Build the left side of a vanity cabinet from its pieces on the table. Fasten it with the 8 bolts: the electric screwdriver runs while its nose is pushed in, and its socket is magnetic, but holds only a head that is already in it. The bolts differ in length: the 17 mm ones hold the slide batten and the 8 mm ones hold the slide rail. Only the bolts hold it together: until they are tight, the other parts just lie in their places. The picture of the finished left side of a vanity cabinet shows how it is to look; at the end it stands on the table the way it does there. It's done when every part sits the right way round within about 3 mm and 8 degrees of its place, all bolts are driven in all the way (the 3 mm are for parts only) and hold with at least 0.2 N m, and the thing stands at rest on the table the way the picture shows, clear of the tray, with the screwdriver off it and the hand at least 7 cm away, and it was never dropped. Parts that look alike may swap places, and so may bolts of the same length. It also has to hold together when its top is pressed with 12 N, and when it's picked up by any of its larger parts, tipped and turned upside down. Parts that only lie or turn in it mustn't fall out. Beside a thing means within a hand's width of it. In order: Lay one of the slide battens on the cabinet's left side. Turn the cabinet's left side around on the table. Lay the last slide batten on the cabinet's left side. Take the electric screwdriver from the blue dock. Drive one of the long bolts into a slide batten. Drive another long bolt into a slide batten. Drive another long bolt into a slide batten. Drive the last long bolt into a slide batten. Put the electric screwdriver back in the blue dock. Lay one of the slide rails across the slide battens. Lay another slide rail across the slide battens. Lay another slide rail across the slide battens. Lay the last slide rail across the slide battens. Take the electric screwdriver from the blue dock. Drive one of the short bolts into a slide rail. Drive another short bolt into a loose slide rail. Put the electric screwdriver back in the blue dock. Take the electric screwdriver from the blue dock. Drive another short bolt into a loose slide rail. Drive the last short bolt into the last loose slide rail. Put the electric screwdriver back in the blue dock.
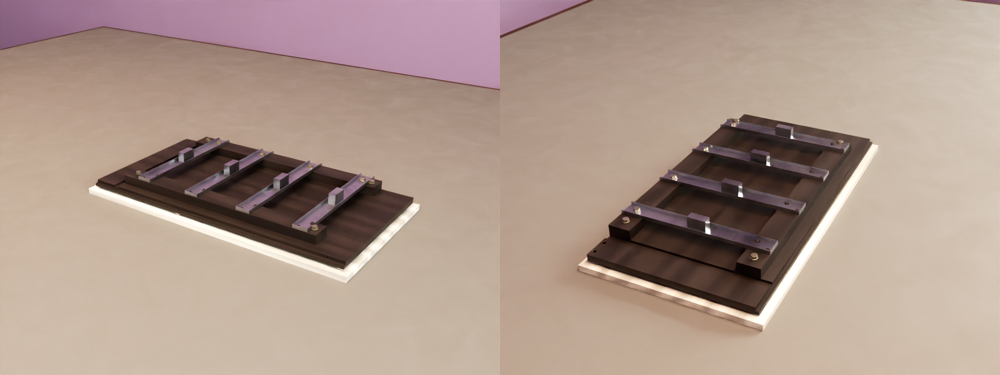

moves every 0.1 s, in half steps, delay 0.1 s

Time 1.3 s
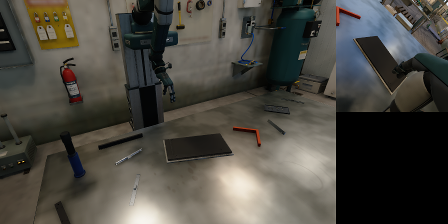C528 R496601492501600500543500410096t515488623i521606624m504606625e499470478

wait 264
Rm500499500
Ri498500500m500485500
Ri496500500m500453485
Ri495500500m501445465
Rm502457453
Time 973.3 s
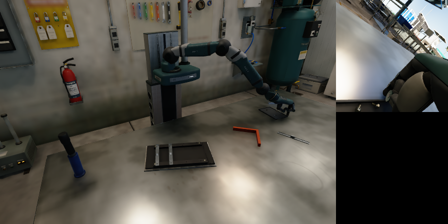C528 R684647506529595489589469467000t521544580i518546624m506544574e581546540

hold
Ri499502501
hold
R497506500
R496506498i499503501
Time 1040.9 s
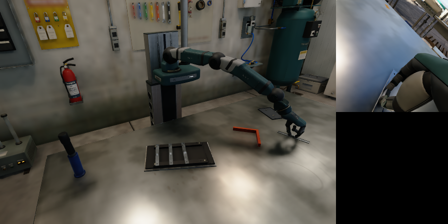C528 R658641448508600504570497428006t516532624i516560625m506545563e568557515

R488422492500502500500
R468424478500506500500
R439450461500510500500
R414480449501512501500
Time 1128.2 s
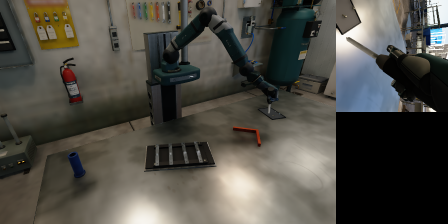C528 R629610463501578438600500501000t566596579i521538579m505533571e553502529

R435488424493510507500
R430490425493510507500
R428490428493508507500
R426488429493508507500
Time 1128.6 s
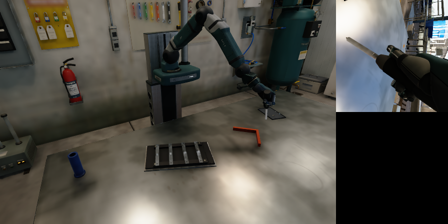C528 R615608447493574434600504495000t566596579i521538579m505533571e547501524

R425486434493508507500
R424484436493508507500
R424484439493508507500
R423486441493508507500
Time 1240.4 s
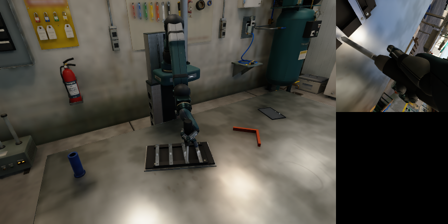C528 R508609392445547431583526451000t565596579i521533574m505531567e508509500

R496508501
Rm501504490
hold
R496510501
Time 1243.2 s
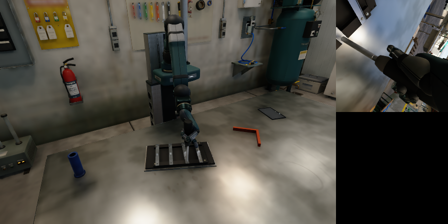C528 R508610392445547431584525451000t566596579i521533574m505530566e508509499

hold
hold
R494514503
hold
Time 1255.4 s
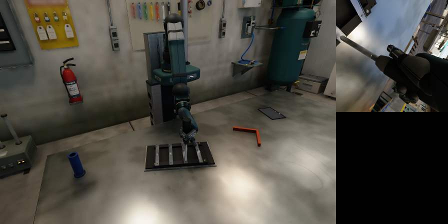C528 R507608392445546430583526451000t566596579i521533574m505529566e507508500

R501484501
R501484501501500499500
R504484502
R501482501
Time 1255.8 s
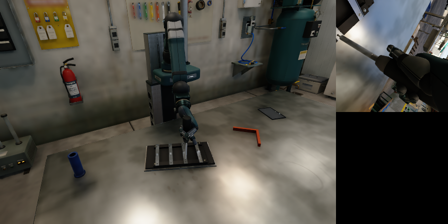C528 R507605392445546431583526451000t566596579i521533574m505529566e507506502

R501486501
hold
hold
hold
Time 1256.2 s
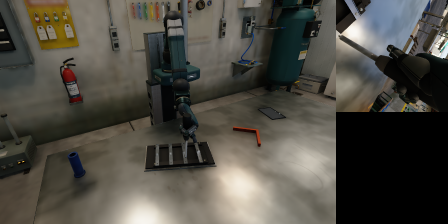C528 R507603392445546431583526451000t566596579i521533574m505529566e507505502

hold
hold
hold
hold
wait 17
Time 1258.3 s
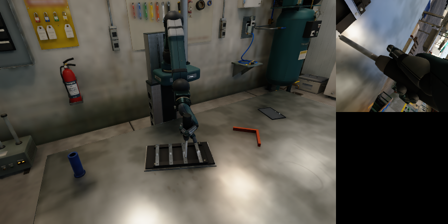C528 R507603392445546431583526451000t566596579i521533574m505529566e507505502

hold
hold
hold
hold
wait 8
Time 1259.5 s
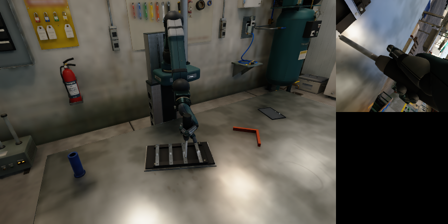C528 R507603392445546431583526451000t566596579i521533574m505529566e507505502

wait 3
Rm500505491
Ri501500493
Rm500504492
Ri500501494
hold
Rm500504493
hold
Ri501500494
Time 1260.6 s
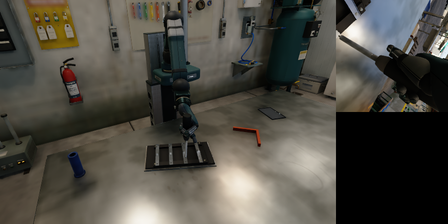C528 R507603392445546431583526451000t566596579i521533574m505529566e507505502

hold
hold
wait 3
Ri500501495
hold
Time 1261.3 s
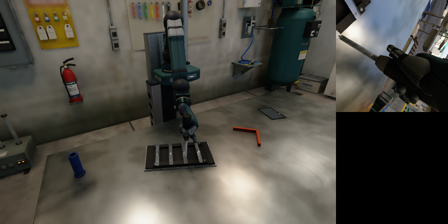C528 R507603392445546431583526451000t566596579i521533574m505529566e507505502

hold
hold
hold
hold
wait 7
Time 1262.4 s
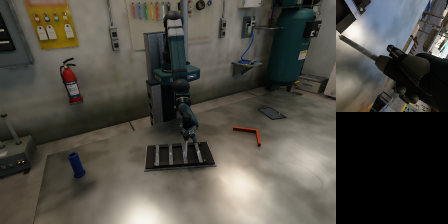C528 R507603392445546431583526451000t566596579i521533574m505530566e507505502

hold
R501498501
R494504511
R485510522500502500500
R482514528
R485514525501502499500
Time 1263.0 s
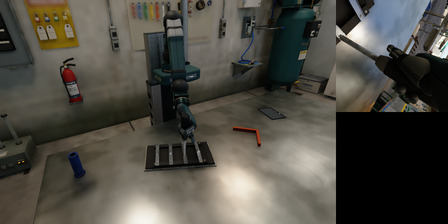C528 R504605396444546431583526450000t566596579i521533574m505530566e506504503

R491514517501502499500
R497514508
R501510504
R504504502
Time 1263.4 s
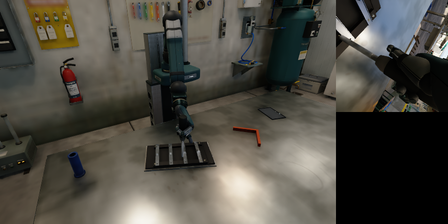C528 R503608398444547432582526449000t566596579i521533574m505530566e506505503

R506498500
R507498499
R508498500500498500500
R508498500
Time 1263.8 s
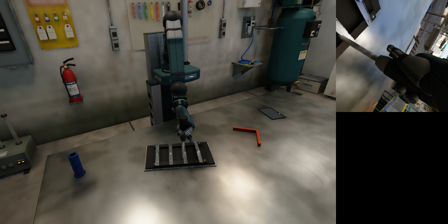C528 R504608398444546431583526450000t566596579i521533574m505530566e506505502

R504494502
R499492501
R496486501
R499478501
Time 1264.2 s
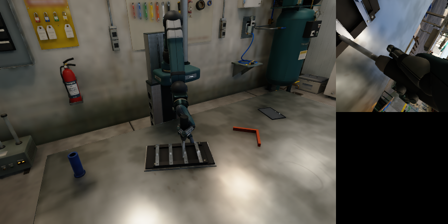C528 R504606398444546431583526450000t566596579i521533574m505530566e506504503

R501482501501500499500
R501492501
hold
hold
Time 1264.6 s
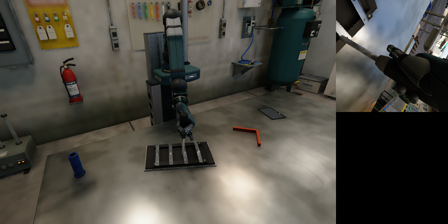C528 R504605398444546432583526450000t566596579i521533574m505530566e506503504

hold
hold
R503496500
R504486504
R507476510499500499500
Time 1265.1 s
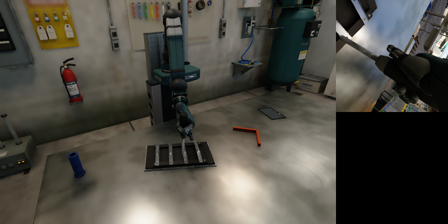C528 R504603399444546431583526450000t566596579i521533574m505530566e506502505

R512478524496500496500
R517488539493498496500
R516502535
R509512522
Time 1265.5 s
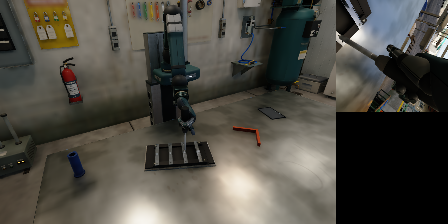C528 R507601404445545429584522450000t566596579i521533574m505530566e507498508

R504512507
hold
hold
hold
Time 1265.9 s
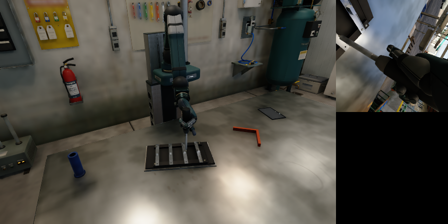C528 R507603405446545429584522450000t566596579i521533574m505530566e507499508

R501498501
hold
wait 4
R501498501499500499500
hold
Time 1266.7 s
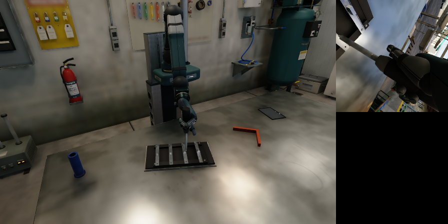C528 R507603405446545429584522450000t566596579i521533574m505530566e507499508

hold
R501498499501500499500
hold
hold
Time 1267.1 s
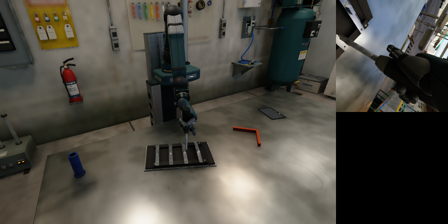C528 R507603405446545429584522450000t566596579i521533574m505530566e507499508

R501500501
hold
hold
hold
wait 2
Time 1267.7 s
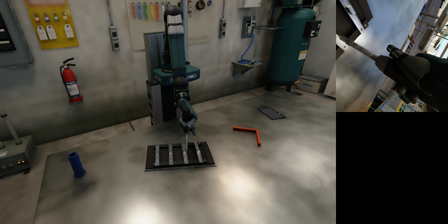C528 R507603405446545429584522450000t566596579i521533574m505530566e507499508

hold
hold
hold
hold
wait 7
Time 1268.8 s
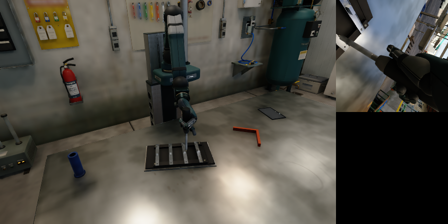C528 R507603405446545429584522450000t566596579i521533574m505530566e507499508

hold
hold
hold
hold
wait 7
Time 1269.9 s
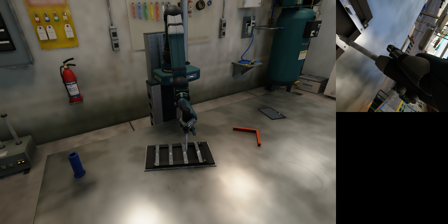C528 R507603405446545429584522450000t566596579i521533574m505530566e507499508

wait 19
R499502482
R497508459
R495514447501502499500
R495514450
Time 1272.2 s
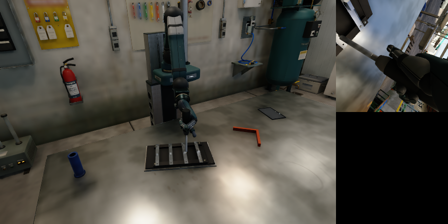C528 R506605398445545430583522449000t566596579i521533574m505530566e507503504

R498512469
R502510487
R504508499
R504504502
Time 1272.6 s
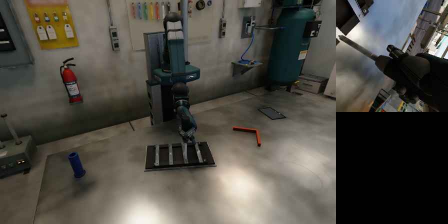C528 R506607394445545430583522449000t566596579i521533574m505530566e507507501

R503502503
R503502503
hold
hold
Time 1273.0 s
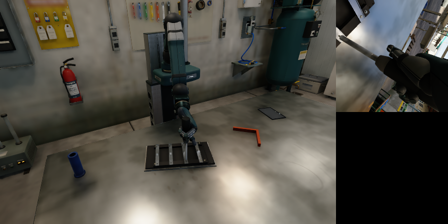C528 R506608394445545430583522449000t566596579i521533574m505530566e507507501

hold
hold
hold
hold
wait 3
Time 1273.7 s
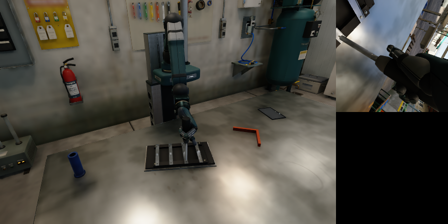C528 R506608394445545430583522449000t566596579i521533574m505530566e507507501

hold
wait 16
R500496500
R500492497
R502492493
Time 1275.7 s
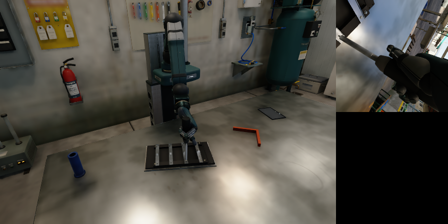C528 R506607394445545430583522449000t566596579i521533574m505530566e507507501

R502498490
R502502493
R503502497
R503500500
